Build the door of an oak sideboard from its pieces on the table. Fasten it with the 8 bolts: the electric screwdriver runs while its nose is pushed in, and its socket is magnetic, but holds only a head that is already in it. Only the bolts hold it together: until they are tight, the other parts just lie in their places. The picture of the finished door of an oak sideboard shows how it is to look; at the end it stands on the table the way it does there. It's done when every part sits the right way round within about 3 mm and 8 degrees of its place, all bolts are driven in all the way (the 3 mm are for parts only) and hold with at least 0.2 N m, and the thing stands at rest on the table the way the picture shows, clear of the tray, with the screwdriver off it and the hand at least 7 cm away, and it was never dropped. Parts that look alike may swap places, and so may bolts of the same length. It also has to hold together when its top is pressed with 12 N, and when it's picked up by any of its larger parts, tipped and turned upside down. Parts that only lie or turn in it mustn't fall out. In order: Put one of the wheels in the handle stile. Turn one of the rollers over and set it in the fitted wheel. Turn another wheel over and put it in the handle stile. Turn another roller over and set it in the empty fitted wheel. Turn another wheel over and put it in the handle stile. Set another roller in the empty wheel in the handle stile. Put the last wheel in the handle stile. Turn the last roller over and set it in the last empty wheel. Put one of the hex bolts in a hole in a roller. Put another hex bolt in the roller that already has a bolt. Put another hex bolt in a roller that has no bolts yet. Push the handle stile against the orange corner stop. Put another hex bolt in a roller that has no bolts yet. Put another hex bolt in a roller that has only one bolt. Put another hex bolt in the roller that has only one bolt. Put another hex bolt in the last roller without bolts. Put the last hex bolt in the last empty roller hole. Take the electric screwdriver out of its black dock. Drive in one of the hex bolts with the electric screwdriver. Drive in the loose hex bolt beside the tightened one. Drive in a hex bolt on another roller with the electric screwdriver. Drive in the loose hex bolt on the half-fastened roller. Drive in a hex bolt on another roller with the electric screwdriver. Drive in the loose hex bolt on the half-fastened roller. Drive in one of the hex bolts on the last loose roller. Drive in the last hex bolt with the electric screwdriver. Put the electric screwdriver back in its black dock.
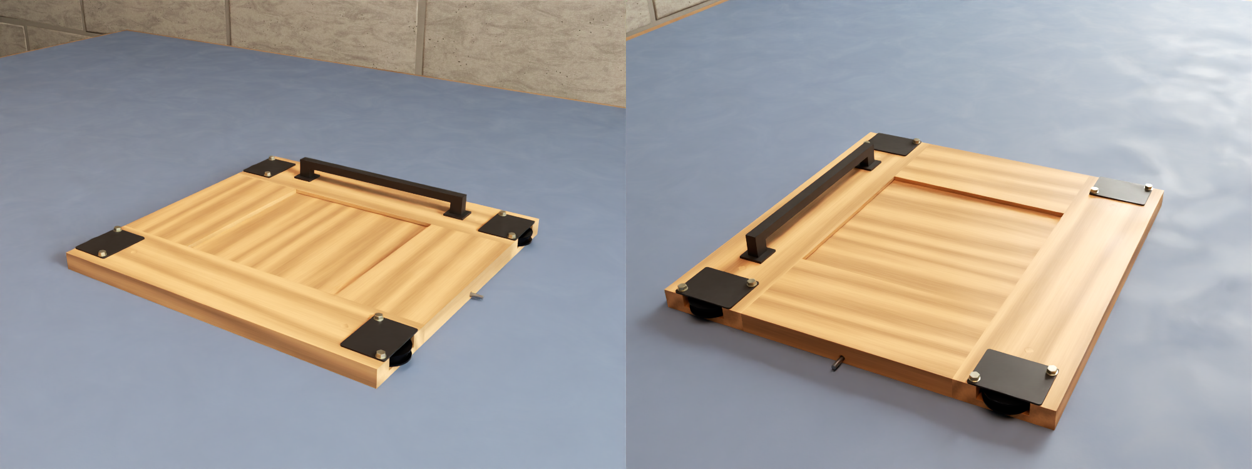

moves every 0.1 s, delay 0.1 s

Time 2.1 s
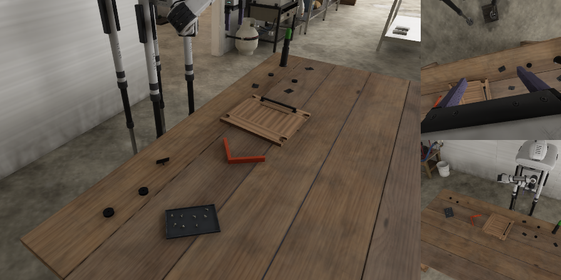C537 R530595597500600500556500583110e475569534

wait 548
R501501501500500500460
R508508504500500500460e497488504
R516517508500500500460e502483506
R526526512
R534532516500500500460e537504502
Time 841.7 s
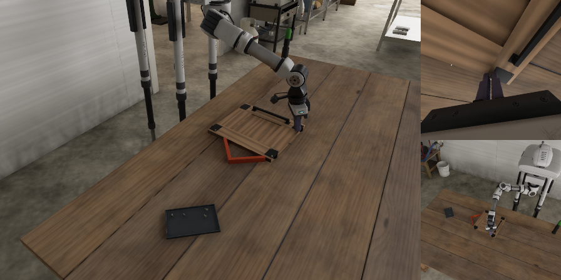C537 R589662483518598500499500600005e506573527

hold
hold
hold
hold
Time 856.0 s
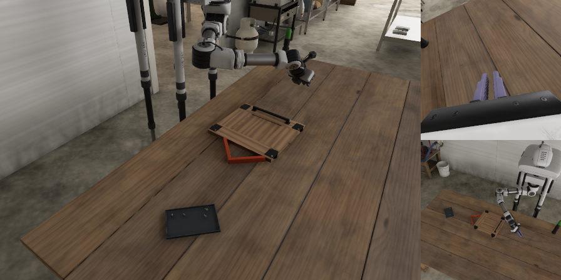C537 R617648559551568553572501430012e495602525

R509500525508462495500
R509500524509462496500
R509500524510463497500
R509499524509464499500e569503513
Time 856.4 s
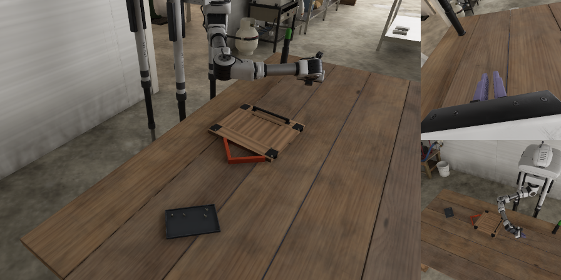C537 R621648570514555582599500483012e523616527

R508499522508467500500
R507499519507472500500e558495518
R505500515506478501500
R503499510504484501500
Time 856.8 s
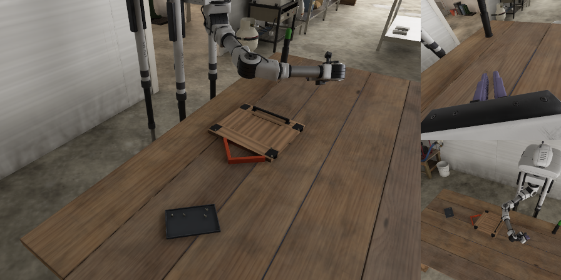C537 R624648578479546586597500524012e547615534

R502499506502490501500
hold
hold
hold
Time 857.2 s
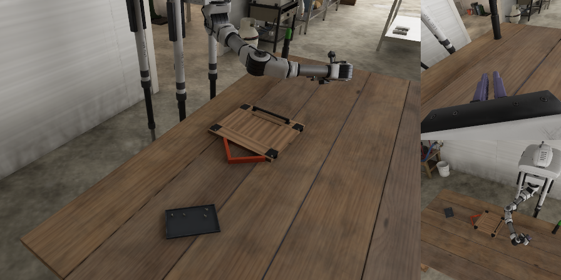C537 R625647579471544585595500533012e552614537

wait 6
B500499500
B500497500
B500495500
R500500500 B500493500
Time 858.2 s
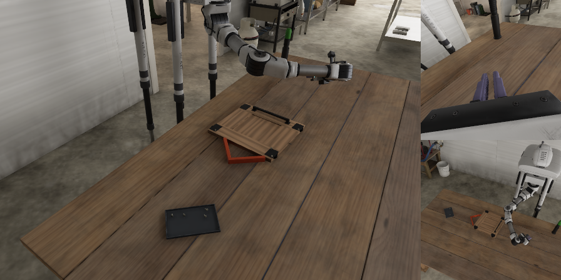C537 R624647579471544585595500532012e552614536

B500491500
B500488500
B500486499
B500485499
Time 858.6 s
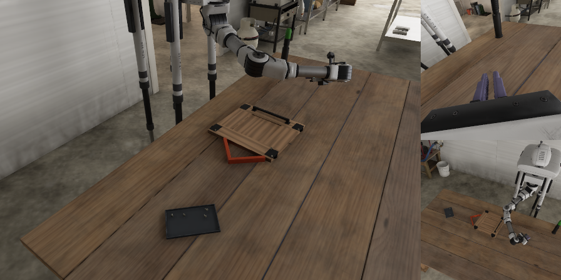C537 R622647575471544585595500532012e549614532

B500484500
B500481500
B500479500
B500477499
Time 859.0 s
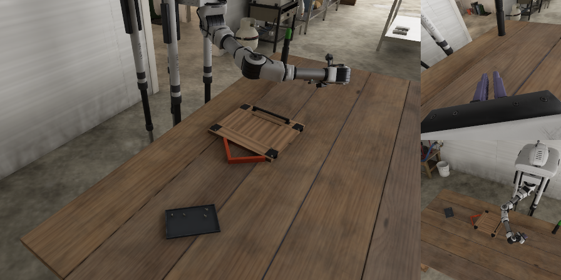C537 R618647569471544585595500532012e544614526

B500476499
B500474499
B500472500
B500471500
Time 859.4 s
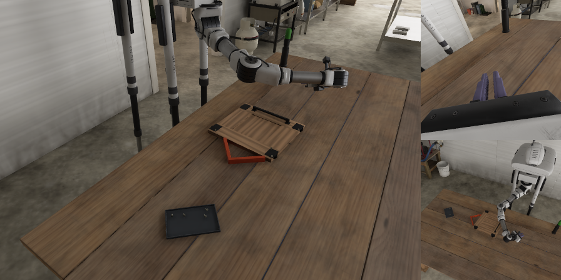C537 R613647561471544585595500532012e540614519

B500469500
B500468499
B500466499
B500464499
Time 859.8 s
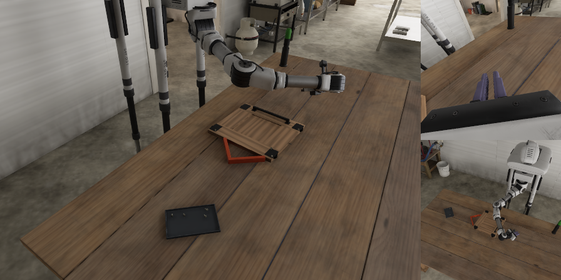C537 R605647549471544585595500532012e531614506

B500463499
B500462499
B500461499
B500459500
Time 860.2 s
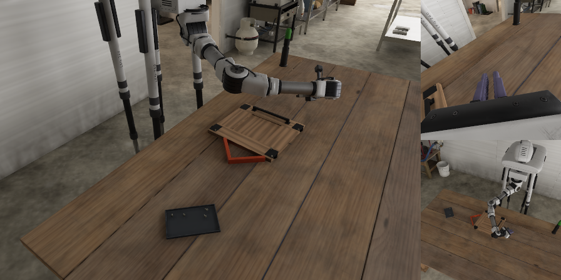C537 R596647536472544585595500531012e522614493

B500458499
B500457499
B500456499
B500455499
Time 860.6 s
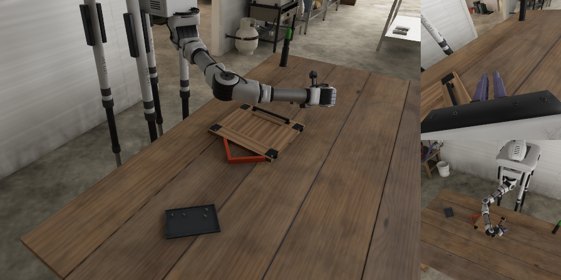C537 R586647521472544585595500531012e512614478

B500455499
B500454499
B500453499
B500452499
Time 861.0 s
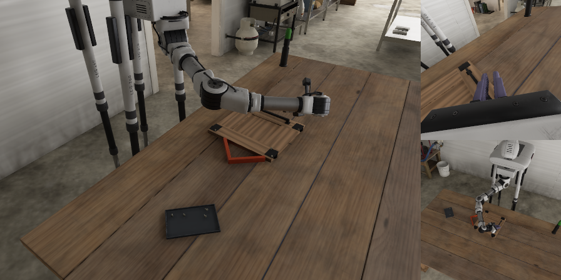C537 R575647506472544585595500531012e501614462

B500452499
B500452499
B500451499
B500451499
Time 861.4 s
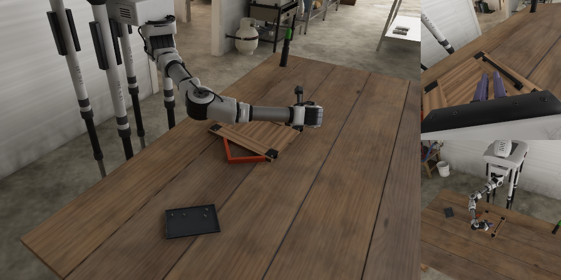C537 R564647489472544585595500531012e489614445

B500450499
B500450499
B500450499
B500451499
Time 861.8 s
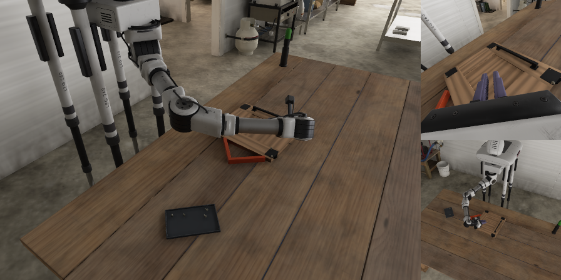C537 R552647471473544585595500530012e477614428

B500451499
B500451499
B500451499
B500452499
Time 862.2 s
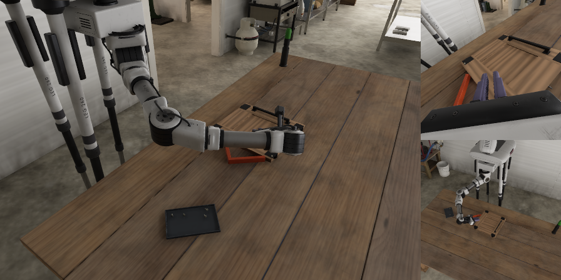C537 R540647454473544585595500530012e465614411

B500452499
B500453499
B500453499
B500454499
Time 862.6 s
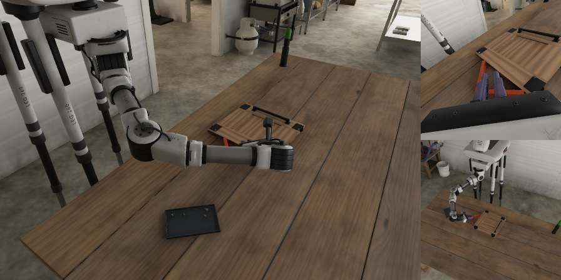C537 R529647438473544586595500530012e453614395

B500454499
B500455499
B500456499
B500458500
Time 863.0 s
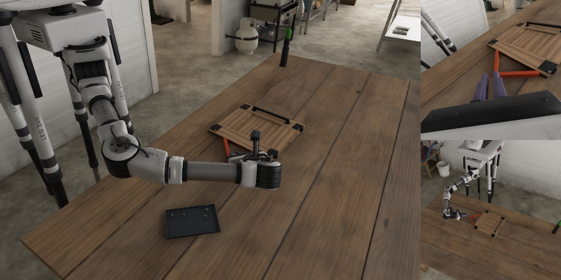C537 R518647422473544586596500530012e442614380

B500459500
B500460499
B500461499
B500462499
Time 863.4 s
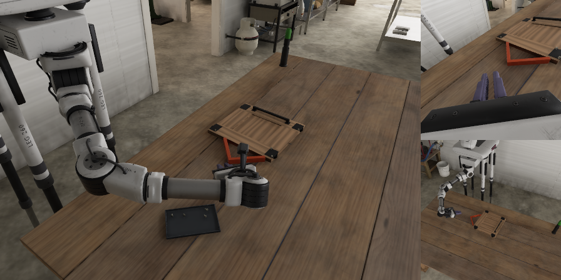C537 R509647410473544586596500530012e435614369

B500463499
B500465499
B500466499
B500468500
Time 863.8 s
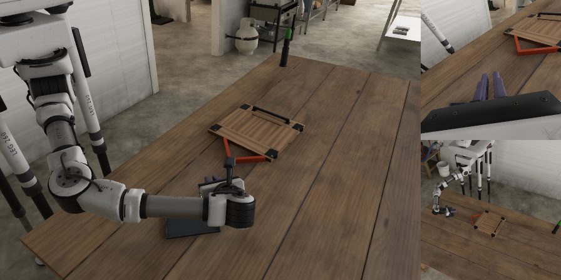C537 R500647397474544586596500529012e426614357

B500469500
B500471500
B500473499
B500475499
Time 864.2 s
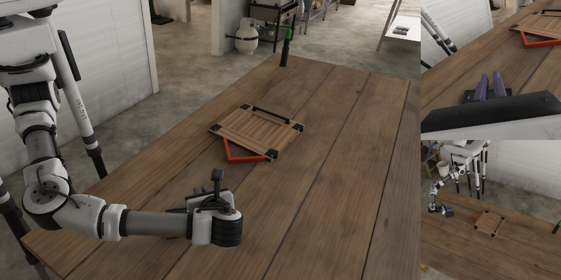C537 R492647385474544586596500529012e417614344

B500476499
B500478500
B500480500
B500482500
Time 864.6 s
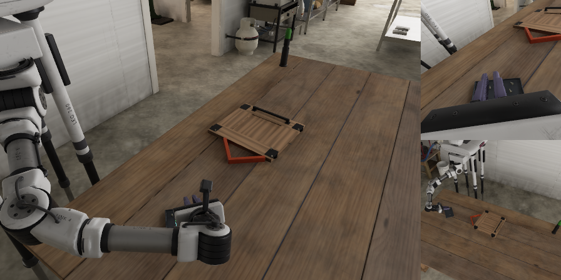C537 R486647377474544586596500529012e411614336

B500483499
B500485499
B500487500
B500490500
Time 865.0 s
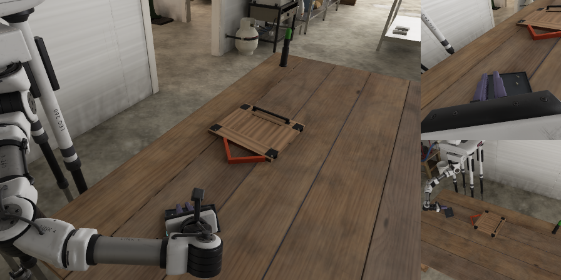C537 R482647371474544586596500529012e407614331

B500492500
B500493500
B500495500
hold
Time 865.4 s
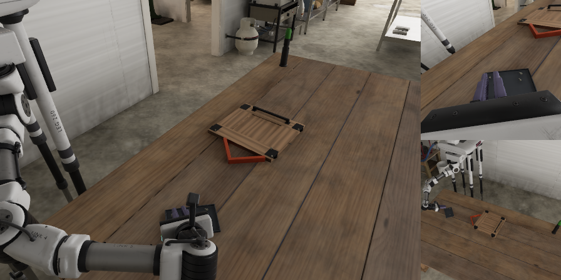C537 R480647369474544586596500529012e406614329

hold
hold
hold
hold
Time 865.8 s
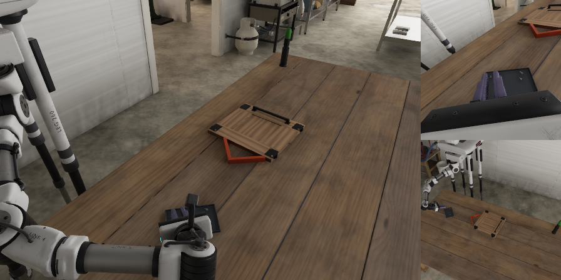C537 R480647368474544586596500529012e405614329

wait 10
R500501500
R504508502500499500500
R509517505
R511523508500498500500
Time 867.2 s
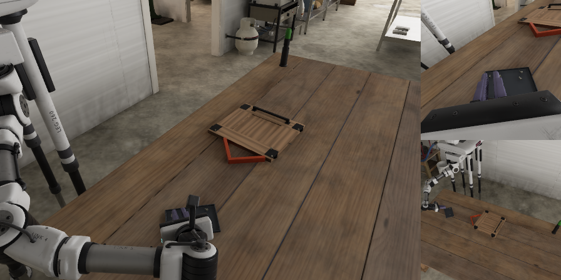C537 R481651369473544586595500530012e408616330

R511523507
R509519506500498500500
R507513504
R503507502
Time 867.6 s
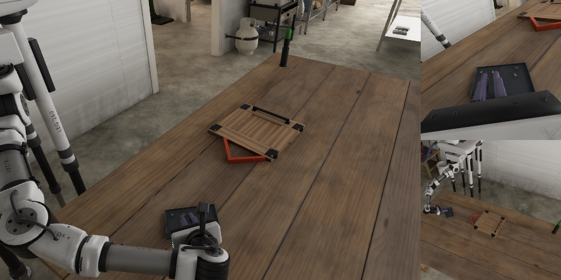C537 R485658372471544585595500532012e414619335

R501502500
hold
hold
hold
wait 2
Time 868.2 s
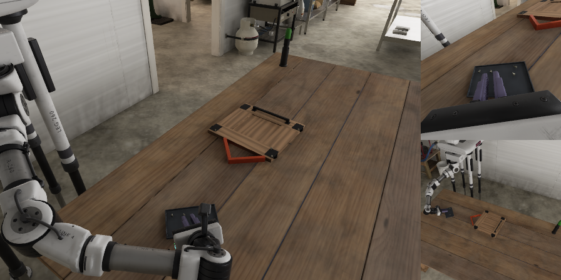C537 R485659372471544585595500532012e414619335

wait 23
R499501503
R497503508
R495505512500501500500
R494506514
R494506514500501499500
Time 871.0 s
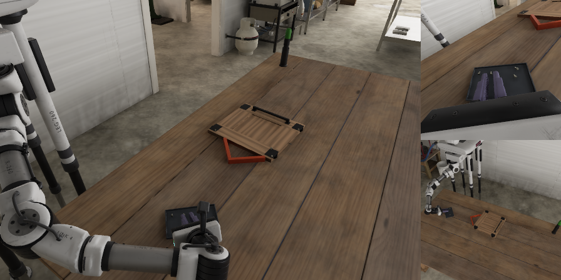C537 R484660375472544585595500532012e412620334

R495506513500501499500
R497507509500501500500
R498507504
R500506501
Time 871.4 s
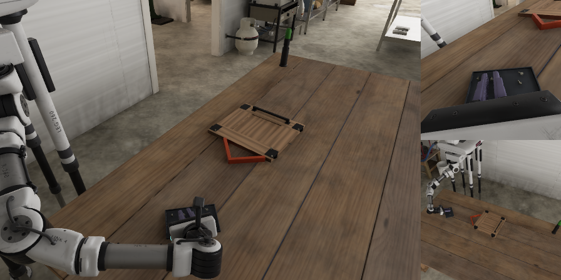C537 R482663380473544585595500530012e409623333

hold
hold
hold
hold
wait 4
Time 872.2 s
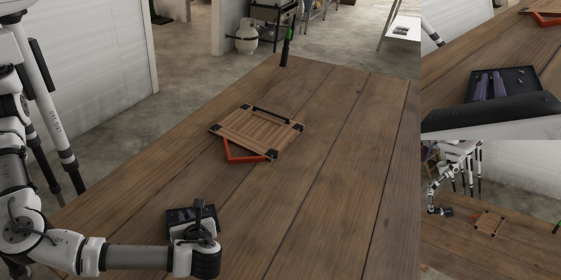C537 R482664380473544585595500530012e409624334

R500501500
R500503500
R500504500
R500500500
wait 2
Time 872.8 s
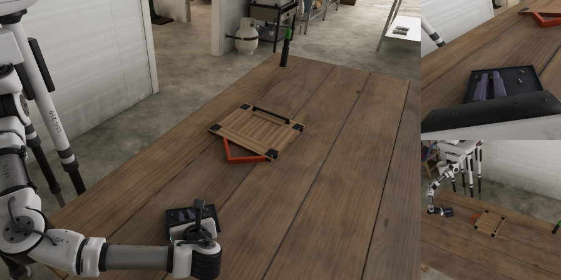C537 R482664380473544586595500530012e409624334

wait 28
R500500500500500500496
hold
R500500500500500500496
hold
hold
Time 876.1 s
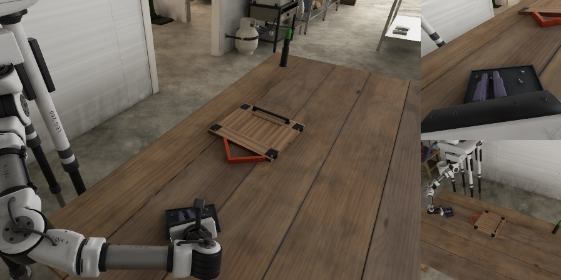C537 R482664380473544585595500530007e409624334

R500500500500500500497
hold
hold
hold
hold
R500500500500500500504
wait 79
R500496500
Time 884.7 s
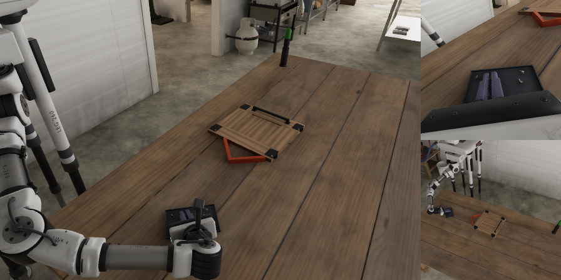C537 R482664380473544585595500530005e409624334

R500489500
R501483504498504499500
R502482513495511499500
R504483525491519499500
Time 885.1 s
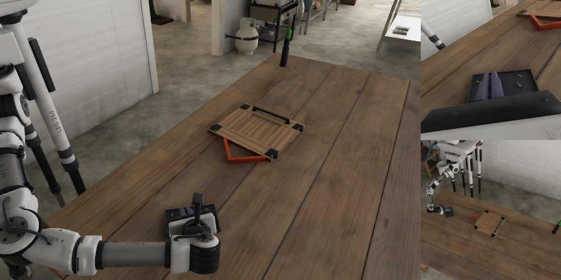C537 R483659382479548585597500524005e405621331

R507484536487527499500
R508485542485532499500
R509486544485535500500
R508488542486534502500
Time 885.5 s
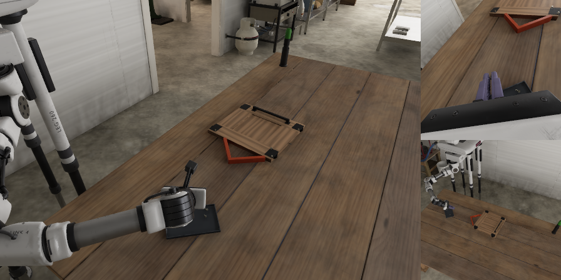C537 R485653396509562578599501488005e395616325

R507491539487531504500e510433496
R506493536488529505500
R506494534490527506500
R505498533491525506500
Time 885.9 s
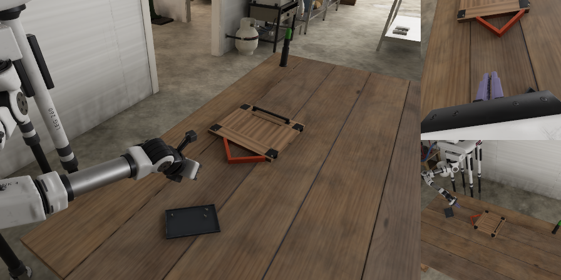C537 R489650413535578552582501443005e401584325

R506498533491525508500e542450535
R507497537491528510500e548469541
R508497541491532511500e554483548
R510498543491535512500e559497552
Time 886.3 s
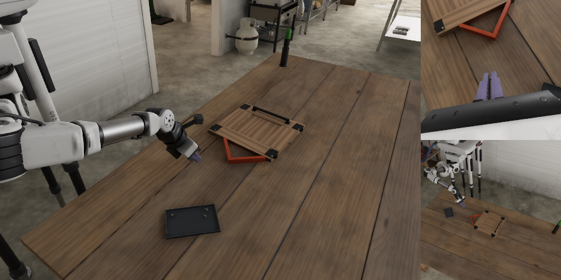C537 R492649428539588527555501416005e421568341

R510501544493535514500
R509502544495535516500
R508502544497535516500
R507502545499535516500
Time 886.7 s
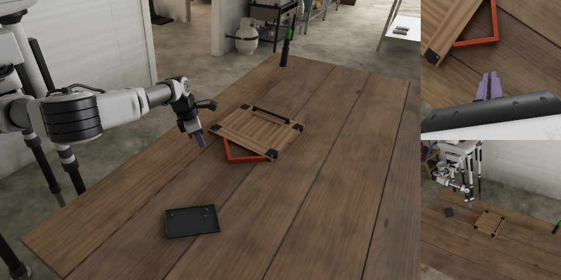C537 R495650446526596502508500400005e442570366

R507503545501535516500
R508506545503534515500
R508508545505534515500
R508508543507533514500
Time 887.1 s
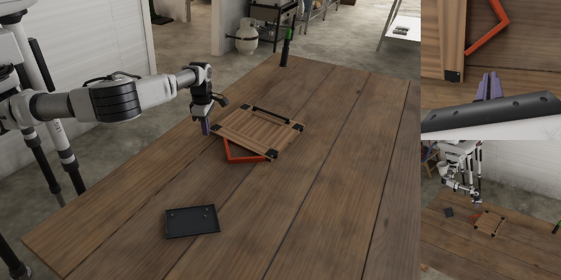C537 R499652464504600498460499408005e452577388

R507507539508531512500
R506506533507526509500
R505504526506520507500
R503502519505514504500
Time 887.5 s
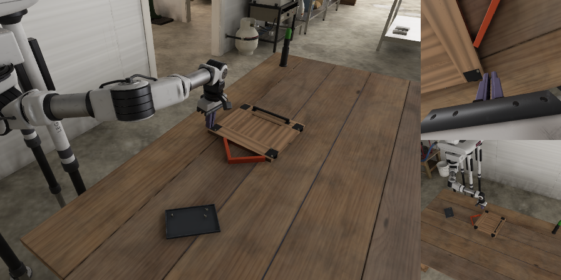C537 R501654478490599509429499430005e455584400

R502501512504510502500
R501501506
hold
R500500500
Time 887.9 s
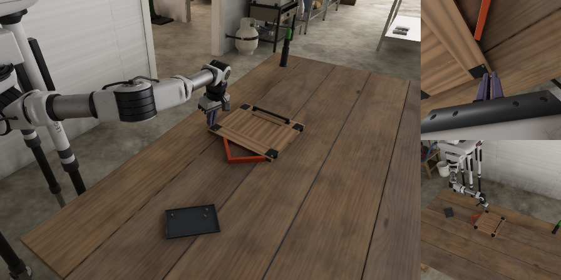C537 R502654481489599513423500437005e456585401

hold
hold
R500500500500500501500
hold
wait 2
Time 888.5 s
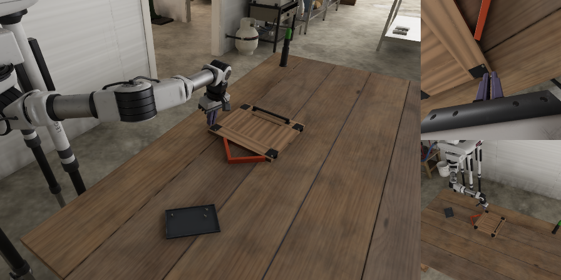C537 R502654481488598513423499437005e456585401

B503506503
B506515508
B509522512
B510522512
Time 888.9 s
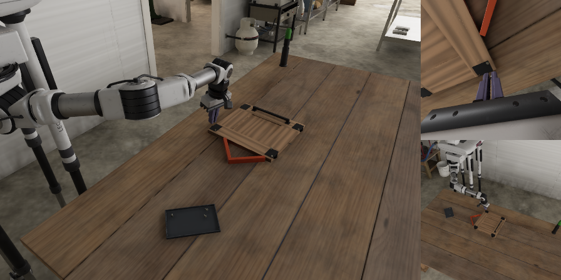C537 R506654488488598513424499435005e461585407

B507515508
hold
hold
hold
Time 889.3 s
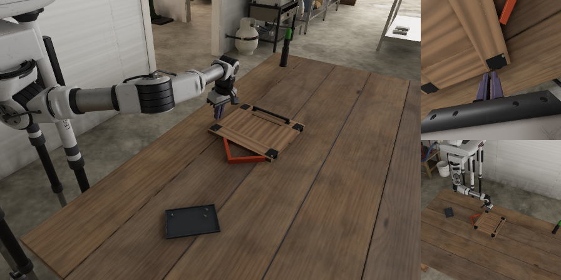C537 R509654492488598513425499434005e465585411

hold
hold
hold
hold
hold
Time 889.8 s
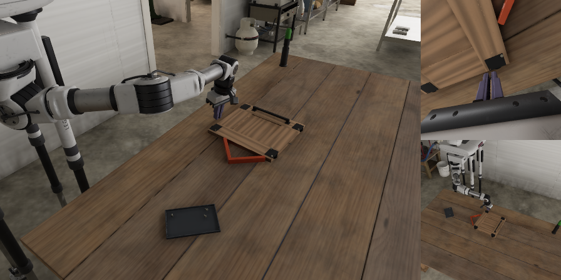C537 R509654492488598513425499434005e465585411

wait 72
R500505500
R501512500501500501500
R501515501
R501513501502500500500
R501509501
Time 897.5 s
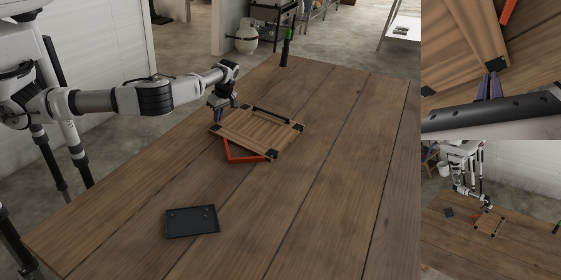C537 R509658492487598513425499434005e465588411

R501507499
R501505500
R500503500
R500501500
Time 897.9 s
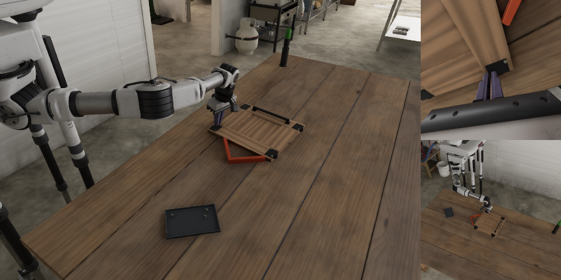C537 R509662492487598515425500434005e465590411

hold
hold
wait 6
R500501500500494500500
R500502501500480500500
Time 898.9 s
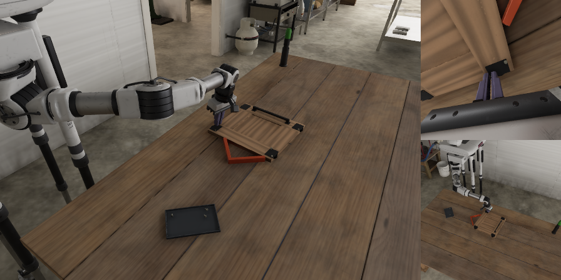C537 R509662492487598515425500434005e465590411

R500503501499468500500
R500503502499464500500
R501503502500464500500
R502503501500463500500
